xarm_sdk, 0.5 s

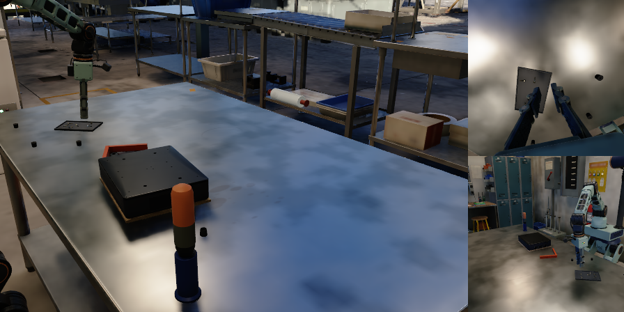R 560 265 72, -11 3 -99, -30 -95 1, 28. Base. Camera 83 -1298 532, 55 74 -38, 80 -59 -1
arm.set_servo_cartesian([559.8, 264.5, 71.6, 179.6, 6.4, -17.5])
arm.set_gripper_position(171)
base.move(0.0, 0.0, 0.0)

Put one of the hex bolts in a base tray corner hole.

arm.set_servo_cartesian([572.5, 280.7, 71.3, 179.5, 3.6, 15.0])
